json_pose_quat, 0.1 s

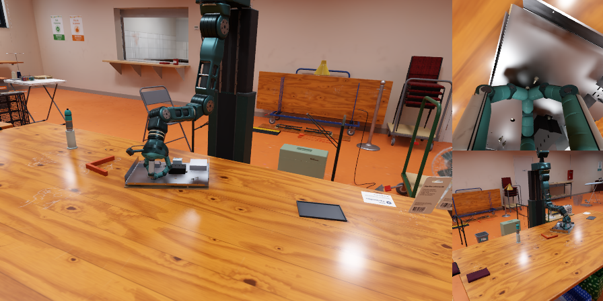R 484 7 13, 0 0 -100, -91 -41 1, 0, tips 0 -8 136, 7 4 137, -6 4 136. Base. Camera 1225 714 494, -83 -45 -34, -49 87 5
{"arm": {"position": [0.484, 0.007, 0.013], "rotation": [0.003, 0.840, -0.542, 0.000], "gripper": 0.000, "thumb": [0.000, -0.008, 0.136], "index": [0.007, 0.004, 0.137], "middle": [-0.006, 0.004, 0.136]}, "base": [0.000, 0.000, 0.000]}

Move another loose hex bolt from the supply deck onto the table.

{"arm": {"position": [0.484, 0.006, 0.028], "thumb": [0.000, -0.005, 0.134], "index": [0.002, 0.001, 0.133], "middle": [-0.003, 0.002, 0.133]}}
